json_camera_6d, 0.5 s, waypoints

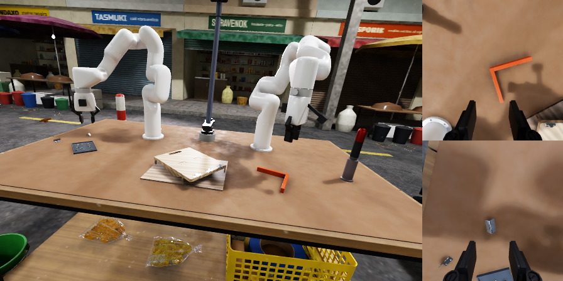R -719 -125 1137, -6 95 32, 95 -4 31, 46. L 317 -22 768, -7 95 32, -70 18 -69, 46. Camera 391, 7 -95 -32
{"right": {"position": [-0.719, -0.125, 1.137], "rotation": [-0.305, -0.319, 0.897, 0.950, -0.039, 0.309], "gripper": 0.046}, "left": {"position": [0.317, -0.022, 0.768], "rotation": [0.708, 0.270, -0.653, -0.703, 0.181, -0.688], "gripper": 0.046}}

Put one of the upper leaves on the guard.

{"right": {"position": [-0.719, -0.113, 1.141], "rotation": [0.278, -0.289, 0.916, 0.958, 0.151, -0.243], "gripper": 0.046}, "left": {"position": [0.317, -0.022, 0.768], "rotation": [0.708, 0.270, -0.653, -0.703, 0.181, -0.688], "gripper": 0.046}}
